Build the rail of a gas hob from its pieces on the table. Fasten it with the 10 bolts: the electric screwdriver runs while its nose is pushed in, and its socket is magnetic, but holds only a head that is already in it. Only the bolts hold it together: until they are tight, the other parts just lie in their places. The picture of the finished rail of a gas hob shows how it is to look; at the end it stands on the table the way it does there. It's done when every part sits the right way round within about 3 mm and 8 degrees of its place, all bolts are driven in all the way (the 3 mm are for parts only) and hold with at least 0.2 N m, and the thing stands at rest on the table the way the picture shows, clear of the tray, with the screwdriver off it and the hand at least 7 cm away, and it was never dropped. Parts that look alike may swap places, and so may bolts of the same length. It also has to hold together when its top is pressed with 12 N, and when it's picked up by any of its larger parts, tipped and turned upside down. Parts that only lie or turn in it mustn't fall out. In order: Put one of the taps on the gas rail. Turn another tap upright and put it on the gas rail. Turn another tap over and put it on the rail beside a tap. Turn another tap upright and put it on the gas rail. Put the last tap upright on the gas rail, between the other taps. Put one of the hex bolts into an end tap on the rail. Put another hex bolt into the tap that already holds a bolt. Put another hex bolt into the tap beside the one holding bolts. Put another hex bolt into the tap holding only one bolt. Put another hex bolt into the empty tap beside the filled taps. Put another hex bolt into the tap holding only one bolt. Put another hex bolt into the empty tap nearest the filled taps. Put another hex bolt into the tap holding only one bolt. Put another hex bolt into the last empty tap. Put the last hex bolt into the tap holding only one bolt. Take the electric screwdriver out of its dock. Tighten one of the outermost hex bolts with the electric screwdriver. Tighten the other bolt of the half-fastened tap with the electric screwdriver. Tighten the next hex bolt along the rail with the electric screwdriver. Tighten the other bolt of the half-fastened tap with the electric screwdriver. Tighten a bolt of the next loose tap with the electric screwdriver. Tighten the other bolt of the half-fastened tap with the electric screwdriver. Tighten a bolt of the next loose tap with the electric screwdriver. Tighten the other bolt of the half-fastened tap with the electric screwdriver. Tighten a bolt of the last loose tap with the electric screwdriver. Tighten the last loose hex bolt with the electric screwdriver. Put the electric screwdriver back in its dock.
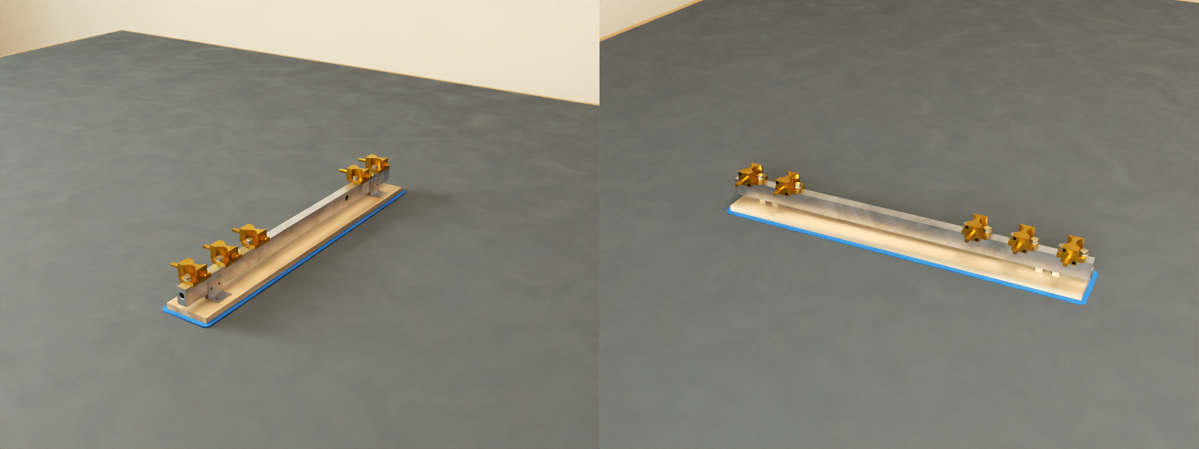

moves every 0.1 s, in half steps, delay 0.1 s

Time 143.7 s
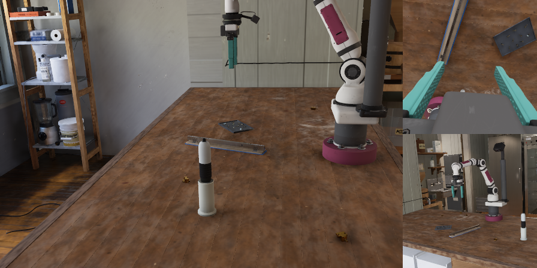C518 R531559620501600499520501598080

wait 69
R500496500
R500488500
R497476499500500500460
R492462495500502500460
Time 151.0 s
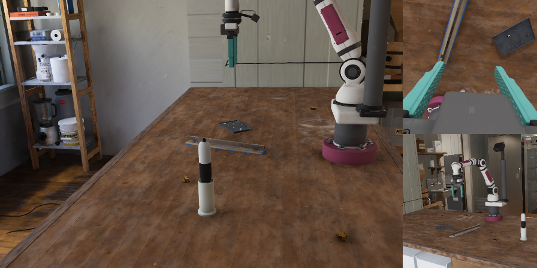C518 R531557620501600499520501598080

R479462490500508500460
R454488472500518500466
R433520455499526498500
R425540446500530500500
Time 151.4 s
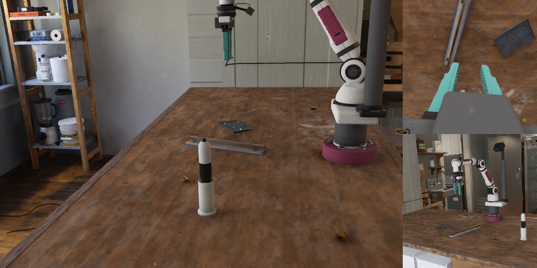C518 R525552616501600499529501596029

R426548443500530500500
R427552437501530502500
R429556434501530502500
R434560430499530503500
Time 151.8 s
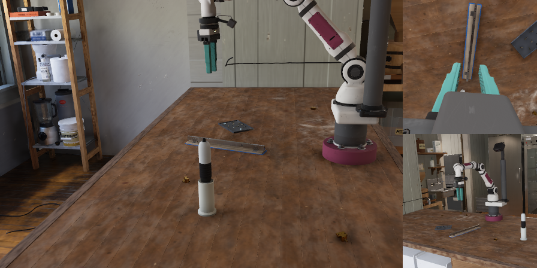C518 R510562604502600500548499587029

R442562428499530503500
R449564423499528503500
R455566422499528503500
R460566421499528503500
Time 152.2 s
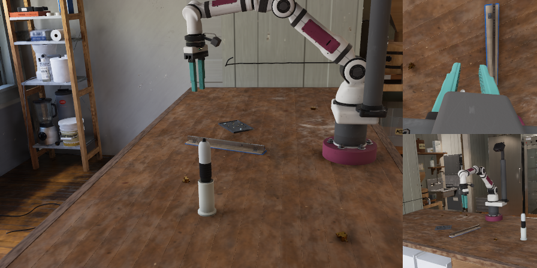C518 R498575589502600500565499576029

R466564420499528503500
R469564418499528503500
R472564416499526503500
R476566413497526502500
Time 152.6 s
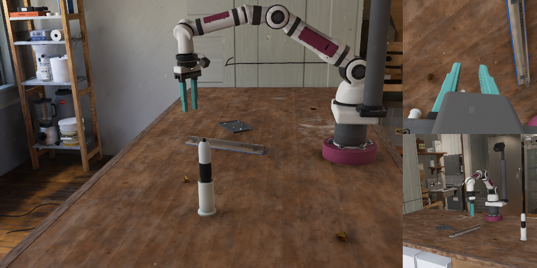C518 R492588573502600500579499561029

R481566410497526502500
R488568410499528503500
R492572410499526503500
R497578409498526501500
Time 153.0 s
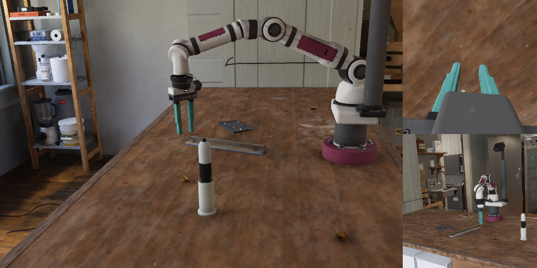C518 R488602555501600500589499545029

R499580413498526501500
R501572423497524502500
R501562435497520502500
R502546451499514503500
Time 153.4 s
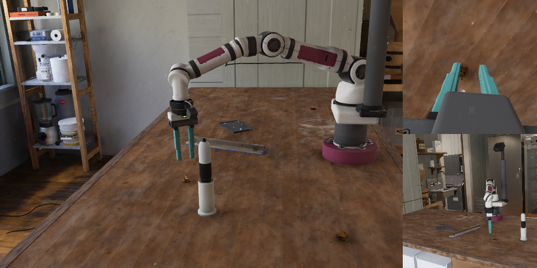C518 R488617538501600499596499529029

R502534466499510503500
R500526478498508501500
R500520486
R499514491
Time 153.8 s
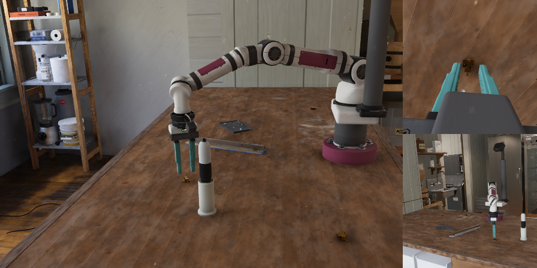C518 R489624532501600499597500522029

R500508496
hold
R500502500
hold
hold
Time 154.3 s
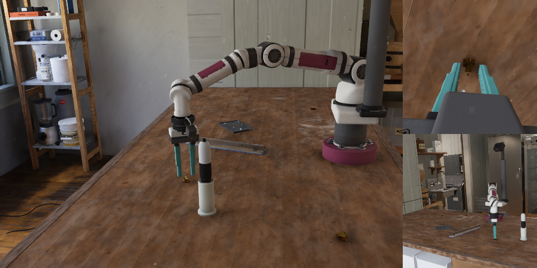C518 R489625531500600499597500522029

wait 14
R500502500500500500490
R498508501500498500500
R497514499
R499516498500498500500
R499514498
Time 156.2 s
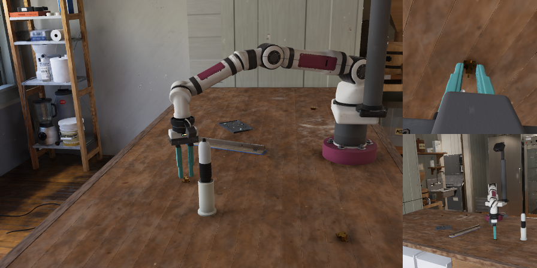C518 R488627531500600499597500523019

R500510500
R500506500
hold
hold
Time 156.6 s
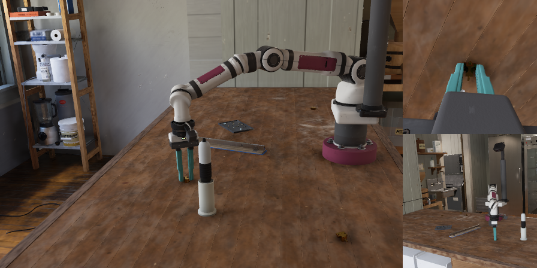C518 R488629531500600499597500524019

R500500500
hold
R500500500500498500494
hold
R500500500500500500494
R500500500500500500496
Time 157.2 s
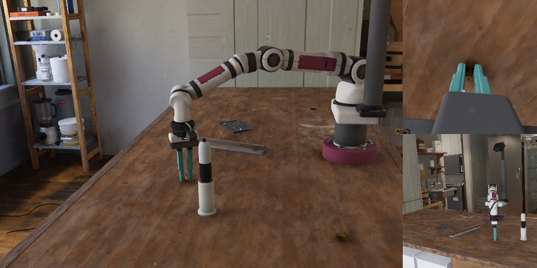C518 R488629531500600499597500524013

R500500500500500500496
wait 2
R500498500
R498494501
R498488501
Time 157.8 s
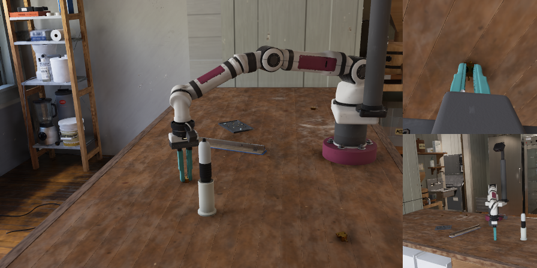C518 R488629531500600499597500524011

R498482501
R500482500
R500486500
R500488500
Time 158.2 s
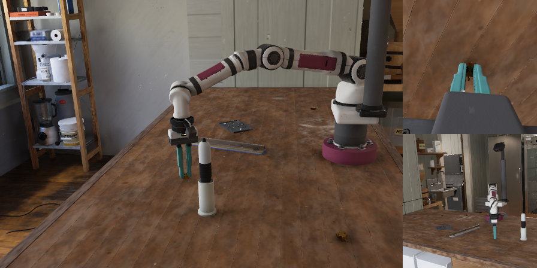C518 R488626531500600499597500524011

R500492500
R500496500
hold
hold
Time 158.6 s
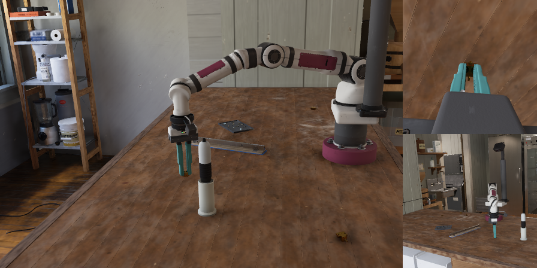C518 R488624531500600499597500524011

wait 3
R499496503
R499488506500496500500
R496484512500490500500
R494484520500484500500
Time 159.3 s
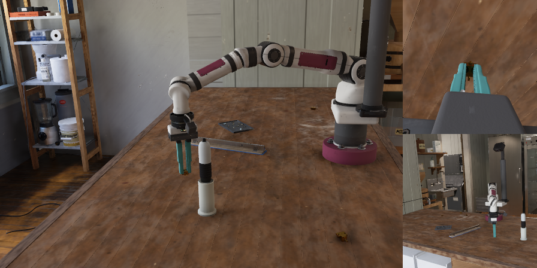C518 R488623532500600499596500526011

R490484530499478498500
R490482537499470498500
R489484542498466501500
R488488545498464501500
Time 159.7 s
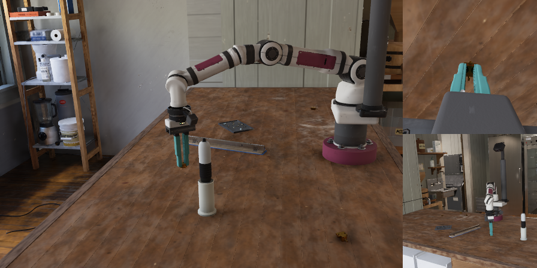C518 R486619538501600498590500543011

R491492549500462500500
R494494551500462500500
R496494553500462500500
R494492554500462500500
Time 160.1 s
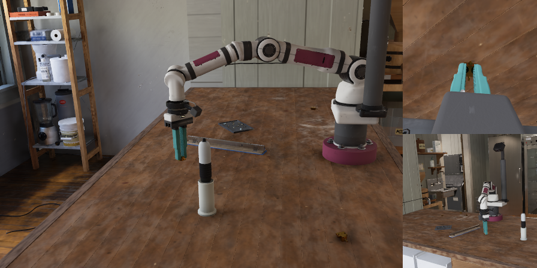C518 R484618548501600497575502566011

R494490554498460501500
R494490554498460501500
R496494553501462502500
R496496550501462502500
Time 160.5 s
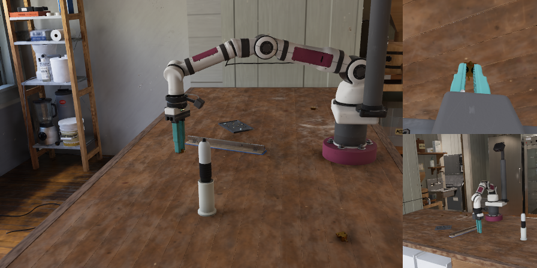C518 R483616559501600496554503584011

R496494550499462503500
R498496549498462501500
R500496548500462500500
R499494550501462502500
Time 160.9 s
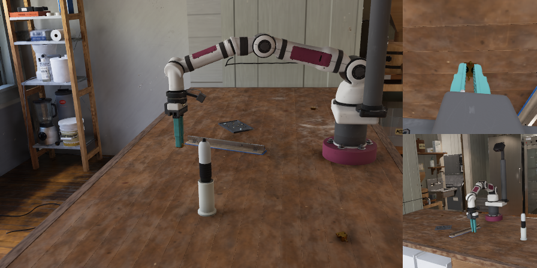C518 R483615570501600495529505596011

R497494552499462503500
R500496552499462503500
R502498551501462502500
R501496549501462502500
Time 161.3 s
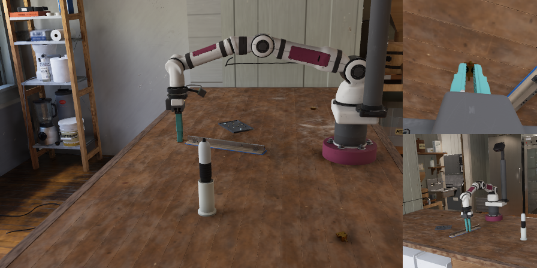C518 R483614580500600495501505600011

R503494550499462503500
R506494551499460503500
R509494551499460503500
R508496554499462503500
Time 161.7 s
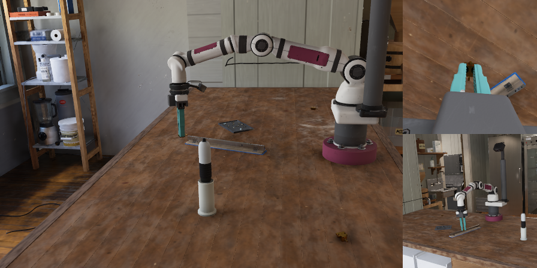C518 R484613591500600494473506596011

R507496552500462504500
R508498550502462503500
R511500550502462503500
R511502550499462503500
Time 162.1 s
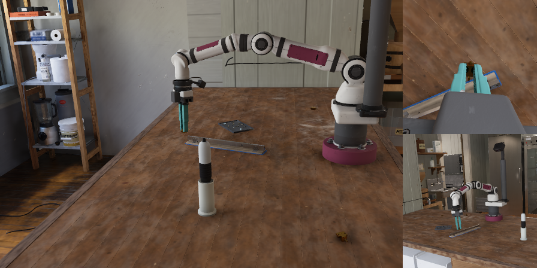C518 R485612601499600494448505585011

R511502550499462503500
R511506550502462503500
R511506547502462503500
R513506546500466504500
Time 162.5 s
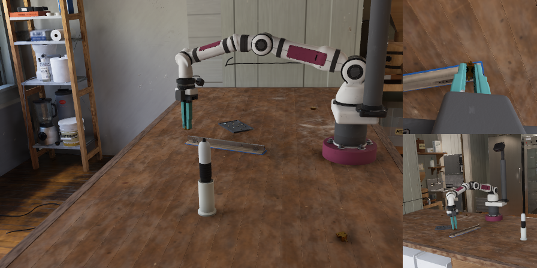C518 R488613612498600494426503567011

R513506539499470503500
R511510529501478502500
R508512521503484501500
R505514516501490502500
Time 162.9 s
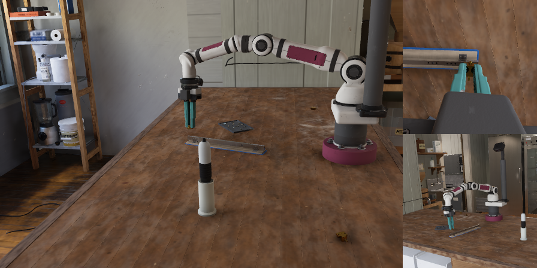C518 R490615619498600493415502552011

R504514510501492502500
R500514504
R499508503
R500504500
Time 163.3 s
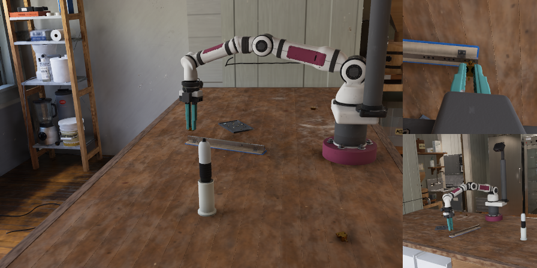C518 R491618621497600494412501548011

hold
hold
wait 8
R500502500
R502504499
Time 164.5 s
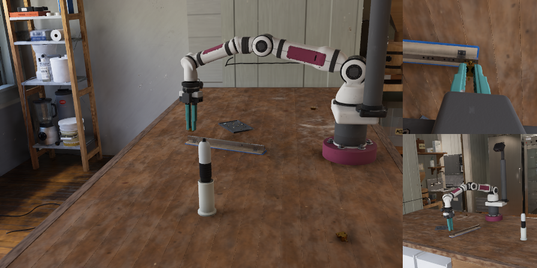C518 R491618621497600494412500548011

R502506499
R499508498
R499510498
R501512497
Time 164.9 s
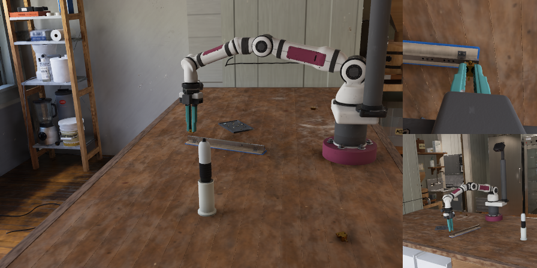C518 R491620621497600494412501548011

R502510499
R502510499
R500508500
R500506500
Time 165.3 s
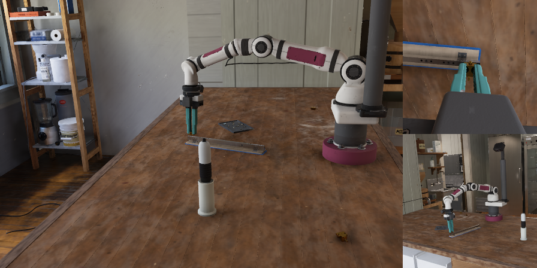C518 R491622621497600494412501548011

R500504500
R499504498
R499504498
R500504500
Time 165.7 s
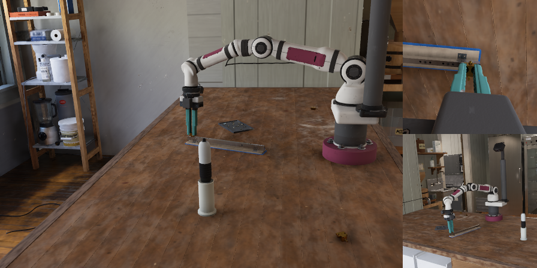C518 R491623620497600494412500548011

hold
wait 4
R500502500499494498500
R498502501499482498500
R498504501500482500500
